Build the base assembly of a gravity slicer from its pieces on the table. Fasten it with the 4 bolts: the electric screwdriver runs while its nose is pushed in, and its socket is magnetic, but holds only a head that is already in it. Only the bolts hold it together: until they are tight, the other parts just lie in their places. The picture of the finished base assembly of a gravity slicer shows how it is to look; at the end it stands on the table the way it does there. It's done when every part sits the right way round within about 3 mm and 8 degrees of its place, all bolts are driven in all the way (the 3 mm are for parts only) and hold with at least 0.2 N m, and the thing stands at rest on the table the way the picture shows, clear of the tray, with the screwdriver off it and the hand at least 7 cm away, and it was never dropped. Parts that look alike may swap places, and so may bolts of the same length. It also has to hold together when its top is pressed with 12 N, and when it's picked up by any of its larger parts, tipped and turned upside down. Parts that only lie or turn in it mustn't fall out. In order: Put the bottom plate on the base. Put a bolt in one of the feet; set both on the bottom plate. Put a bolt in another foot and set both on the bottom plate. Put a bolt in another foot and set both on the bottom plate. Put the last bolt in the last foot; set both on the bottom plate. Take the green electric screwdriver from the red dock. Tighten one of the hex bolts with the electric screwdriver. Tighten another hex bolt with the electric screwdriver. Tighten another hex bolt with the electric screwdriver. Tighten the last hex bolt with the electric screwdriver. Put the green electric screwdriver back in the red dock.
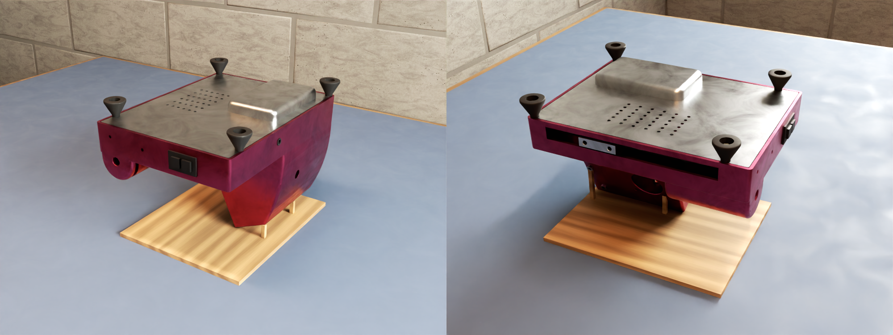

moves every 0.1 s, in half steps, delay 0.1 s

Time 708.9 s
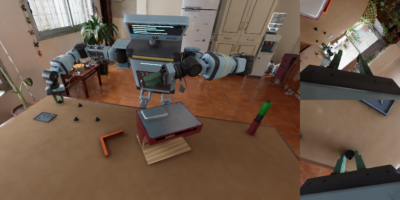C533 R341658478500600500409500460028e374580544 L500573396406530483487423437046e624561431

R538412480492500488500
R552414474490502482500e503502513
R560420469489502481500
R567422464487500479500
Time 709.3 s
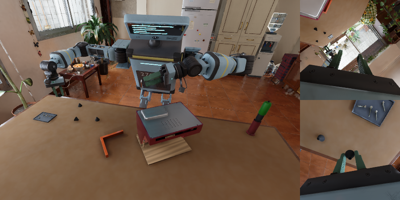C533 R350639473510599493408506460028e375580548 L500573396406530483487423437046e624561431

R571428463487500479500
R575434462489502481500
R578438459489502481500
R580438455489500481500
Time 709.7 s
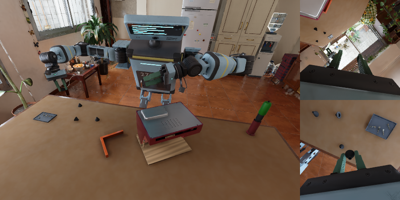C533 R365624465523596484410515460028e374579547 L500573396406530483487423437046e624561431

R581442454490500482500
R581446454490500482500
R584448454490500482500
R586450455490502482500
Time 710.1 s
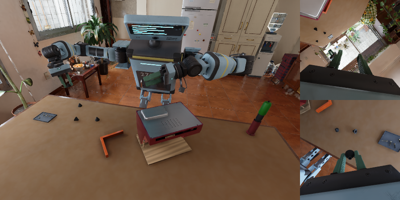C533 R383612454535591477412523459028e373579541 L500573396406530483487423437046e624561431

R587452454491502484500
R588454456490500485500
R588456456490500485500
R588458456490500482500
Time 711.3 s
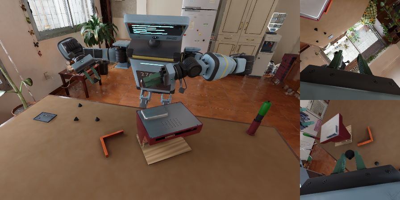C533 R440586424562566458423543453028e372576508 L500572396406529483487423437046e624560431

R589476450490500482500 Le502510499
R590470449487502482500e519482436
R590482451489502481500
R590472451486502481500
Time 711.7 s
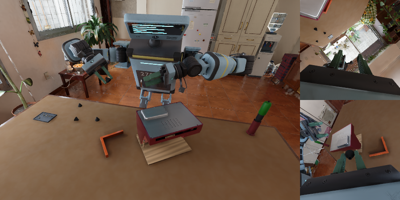C533 R460580413570554454429549450028e376574494 L500573396406529483487423437046e624560431

R586484452489500481500
R583486452489500481500e532500439
R574490457489502481500 Le500504500
R567492461488502484500e528502452
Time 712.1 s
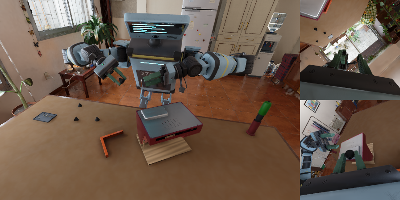C533 R479576403577540450436554445028e383575480 L500572396406529483487423437046e624560431

R558502463492502488500
R552496468493500492500
R540506476
R527506482
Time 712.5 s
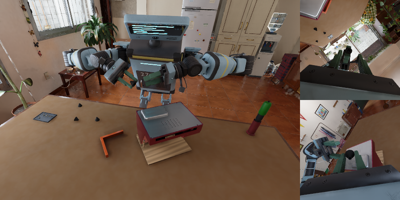C533 R491576395579531448440556443028e389575471 L500573396406529483487423437046e624561431

R512502490
hold
hold
hold
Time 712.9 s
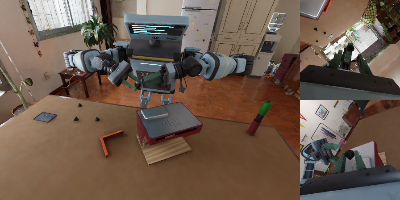C533 R493577393579531448440556443028e390574469 L500573396406530483487423437046e624561431

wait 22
L500500500500500500503
L490504498
L476508497500498500495
L468512496
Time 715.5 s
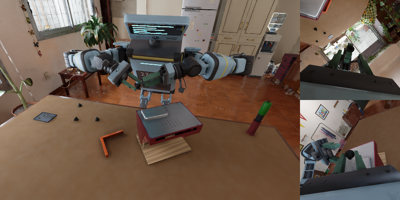C533 R493577393579531448440556443028e390574469 L497574396406530482488423437043e622560430

L466510495
L472508495
L479506497500498500500
L489504496
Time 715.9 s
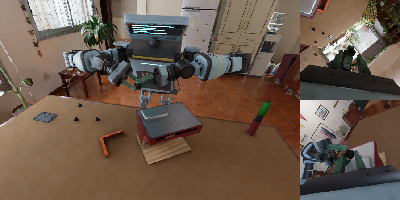C533 R493577393579531448440556443028e390574469 L491576395406529482488423437042e617557428

hold
L500500500
L501500502500500500460
L500500500500500500460
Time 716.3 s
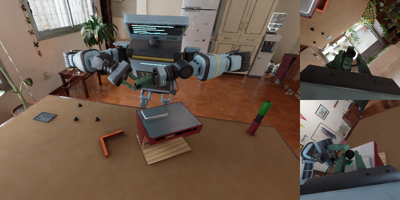C533 R493577393579531448440556443028e390574469 L491576395406530481488423437038e616556428

L500500500500500500462
hold
hold
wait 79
R500498500500502500514
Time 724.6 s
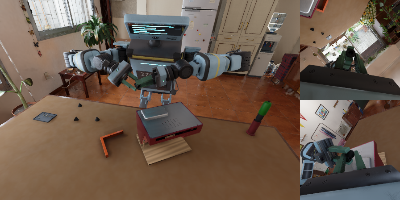C533 R493577393579531448440556443028e390574469 L491576395406529481489423437028e616556428

R498498501500502500503
R498500501500500500506
R496500501
R491498505500500500513
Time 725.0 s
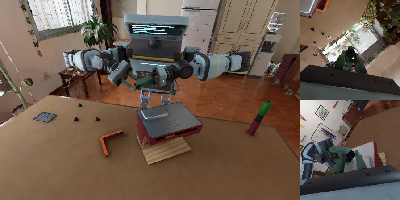C533 R493577394579531447440556443038e390574470 L491576395406530481488423437028e616556428

R484494512
R470488520 L500498500496502498500
R451482529 L500500500489504496500
R436486536500498506500 L500500500479508494500
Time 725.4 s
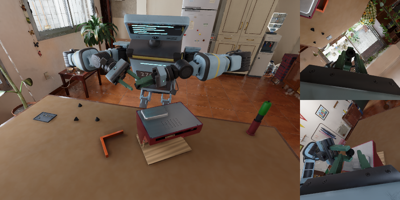C533 R488575397579531447440556443044e385575476 L491576395406530482487422439028e616557428

R424496537496496517500e463496558 L500502500472512489500
R420506532495494528503 L502502499468512488500e499510496
R419512525495492534500 L502502499465512488500
R417516524494490536494 L500498497465514488500
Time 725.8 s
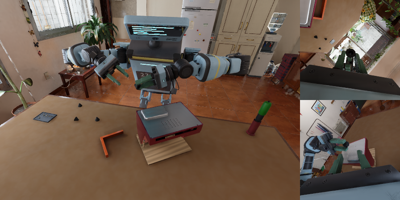C533 R472574404575541448434545440047e379573488 L491576395407533482477412458028e616559427

R413528522496490535500 L500508497468514488500
R407526524494490536489 L502500499467514489500
R403530528497488537500 L503502500467514489500
R400530528497488537496 L502502499468514488500
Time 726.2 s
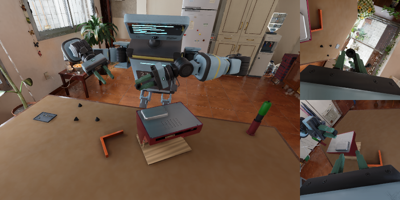C533 R452580410565558452429524433035e375574498 L491576394408536483466407484028e615562426

R399532524497486534500 L500502497468516488500
R398534522499486533497 L502502499468516488500
R398538522501486531500 L502502499468516491500
R398538522501486531497 L502502499468516491500
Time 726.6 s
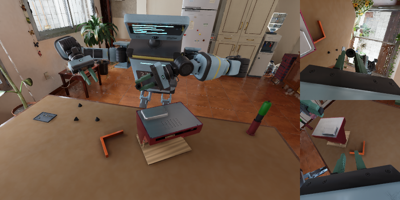C533 R431587416554572457433506426028e373575506 L492577394410540485458410511028e615563425

R399538524501484531500 L502502499468516488500
R402540524502484530497 L502502499468516488500
R405544524502484530500 L502502499470518489500
R403546523504484529497 L502502499470518489500
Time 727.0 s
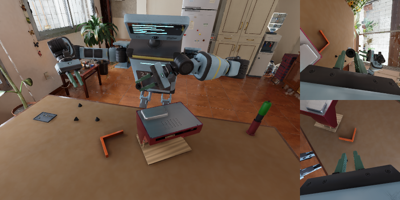C533 R409595421541583463442493419022e372577513 L492577394411544486454419537028e614565424

R403546523504484529500 L502502499468518491500
R403550523504482529497 L502502499468518491500
R403552523506482529500 L502502499470518489500
R404554520508482528500e499500508 L502500499470518489500
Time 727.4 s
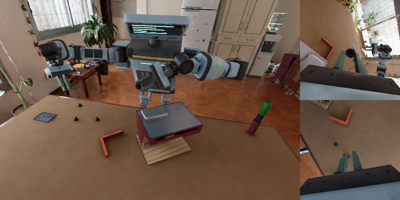C533 R388606427527592470456484412016e371579517 L492578394413547487455435561028e613566423

R402558518508480528500 L502502499470518489500
R405562518509478529500 L502502499470520489500
R409564520509478529500 L502504499470520489500
R413562519509478529500 L502500499471520491500
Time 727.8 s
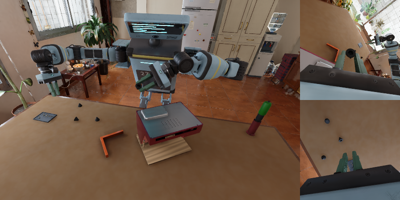C533 R368618431512597480473483405016e371580517 L493578393415551488461454580028e611566423

R419562520512478529500 L502502499471520491500
R427564516514478528500 L502502499471520491500
R435566514515478527500 L502502499471520491500
R445566513514478525500 L503502500471522491500
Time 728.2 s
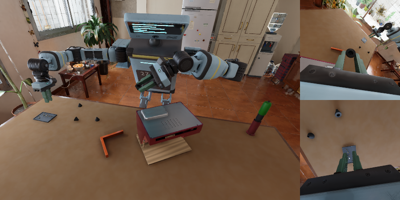C533 R351632435494599490492489401016e371582516 L493578393417554489472476593028e610567422

R457562508514480522500 L501502502471522491500
R466558506513484518500e501506486 L500502500474518491500
R476560505508490512500 L502500499479514494500e497494500
R484552506502496506500 L503500500489510496500
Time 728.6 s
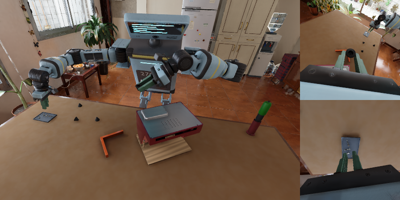C533 R342646437481598498507500400016e372584513 L493579393419557490485497599028e609567422

R493538504 L501494502494504500500
R494526502
L499500498
hold
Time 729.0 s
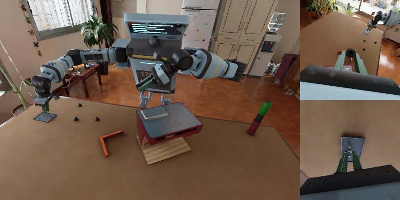C533 R340653438479598499508500400016e372585512 L494579393419557490488501599028e609566422

hold
hold
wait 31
R502506499
R504516499
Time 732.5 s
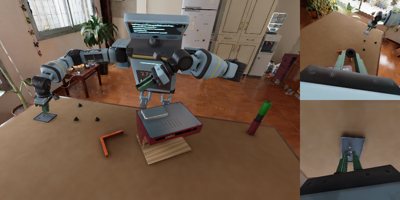C533 R340653438479598498508500400016e372585512 L493579393419557490488501599028e609566422

R504526499500498500500
R504532499
R504530499
R504522499
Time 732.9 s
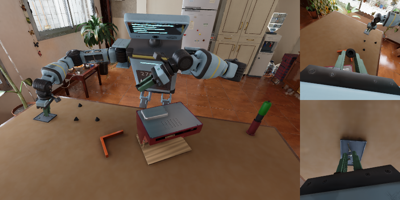C533 R341659438479598498509500400016e372586511 L493579393419557490488501599028e609566422

R502514499
R500506500
hold
R500500500500500500484
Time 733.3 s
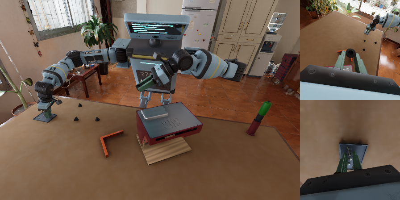C533 R341661438479598498509500400016e372587510 L493579393419557490488501599028e609566422

R500500500
hold
hold
hold
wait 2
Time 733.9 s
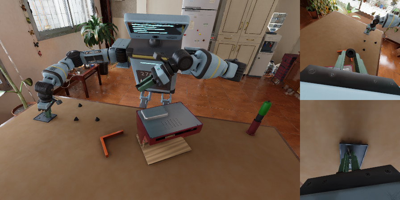C533 R341661438479598498509500400008e372587510 L493579393419557490488501599028e609566422

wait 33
R500496500
R502482499
R506466498500502500500
R513450497499508496500
R520440496497516490500
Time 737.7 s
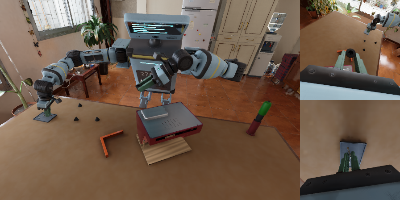C533 R342656437479598498507500400008e372585511 L493579393419557490488501599028e609566422

R526442493494524487500
R530454492493530482500
R532460491493532480500
R531460490496532480500
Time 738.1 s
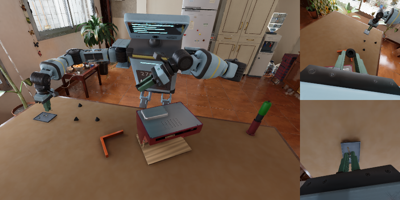C533 R348645436490599496488495401008e372583513 L493579393419557490488501599028e609566422

R533460490497532481500
R535460488496532480500
R535464488496532480500
R535464488499532480500
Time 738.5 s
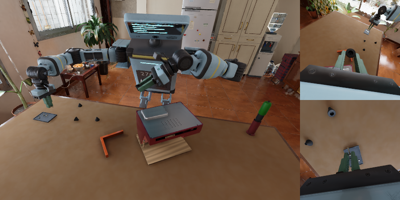C533 R355636433503600494464495407008e372582512 L493579393419557490488501599028e609566422

R539462487501532480500
R541460486501532480500
R542462488503532479500
R545462488503530479500
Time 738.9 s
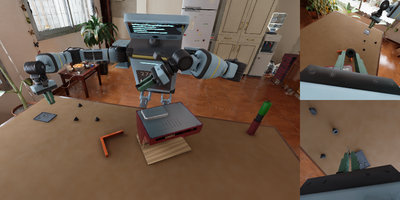C533 R363628431516598491442502418008e372581510 L493579393419557490488501599028e609566422

R546464486503530479500
R548464488504532478500
R549464487506530479500
R548464485507530478500
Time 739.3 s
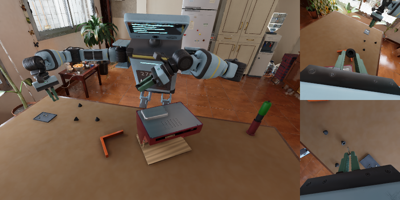C533 R373620428529595489426515434008e372580508 L493579393419557490488501599028e609566422

R549464484509530479500
R549464484510530478500
R552464484510528478500
R554464486510528478500
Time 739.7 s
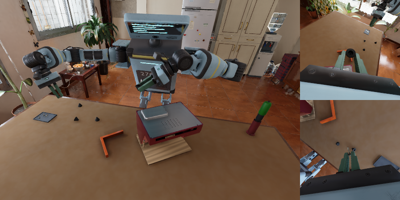C533 R384612424542590487417531453008e373579505 L493579393419557490488501599028e609566422

R556464486512528477500
R558464484513528478500e502490490
R557464483514526477500
R558464484514526477500
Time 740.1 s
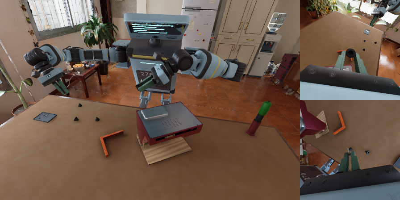C533 R396604421553584485416548474008e373578503 L493579393419557490488501599028e609566422

R558468484516526476500
R558468484517524477500
R558468484517524477500
R558466482517524477500
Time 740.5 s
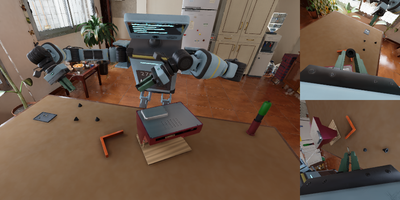C533 R409597417564575484423564497008e374577500 L493579393419557490488501599028e609566422

R560468480519522476500
R560468480520522477500e506490482
R561468482520522477500
R559468483522520476500
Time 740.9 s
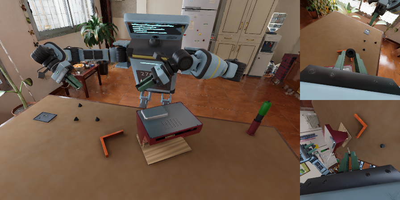C533 R421590413573566482437575519008e375576496 L493579393419558490488501599028e609567422

R558472484522520476500
R557474483522518476500 L500500500
R557474483523518475500
R559474483524516476500
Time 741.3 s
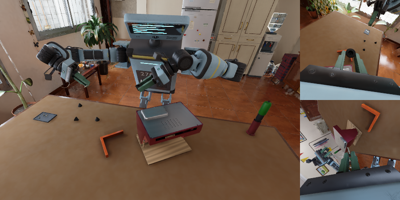C533 R434584409581555481455580539008e377576492 L493579393419557490488501599028e609567422

R559476486524516476500
R559476486524516476500
R556476486524514476500e508494482
R554476486526512475500
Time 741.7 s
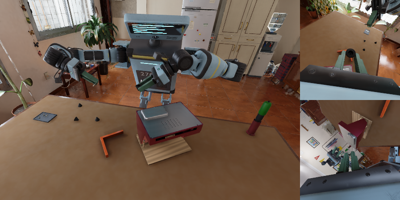C533 R447579406588543480475577558008e379576488 L493579393419557490488501599028e609566422

R554476486526512475500
R552480487527510477500
R552480487527510477500
R551482485527510477500
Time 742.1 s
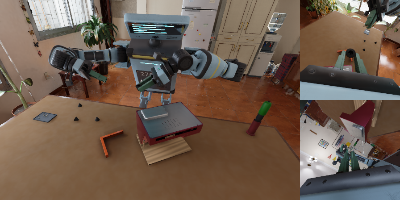C533 R458574402593531480494567574008e381576483 L493579393419557490488501599028e609566422

R549482487527508477500
R546482489529506475500
R545482488529504475500
R542484488529504475500
